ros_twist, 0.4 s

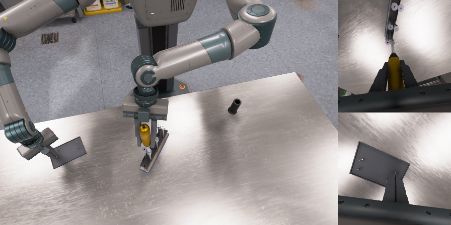R 516 -615 16, 0 0 -100, 52 -86 0, 2. L 659 -209 273, 39 -13 -91, 34 94 1, 33. Camera 922 -217 922, -48 15 -87, 25 97 3

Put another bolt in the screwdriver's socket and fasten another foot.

right_twist: {linear: {x: 0.000, y: 0.000, z: 0.000}, angular: {x: 0.00, y: 0.00, z: 0.00}}
right_gripper: {position: 0.000}
left_twist: {linear: {x: 0.005, y: 0.002, z: 0.002}, angular: {x: 0.00, y: 0.00, z: 0.00}}
left_gripper: {position: 0.000}
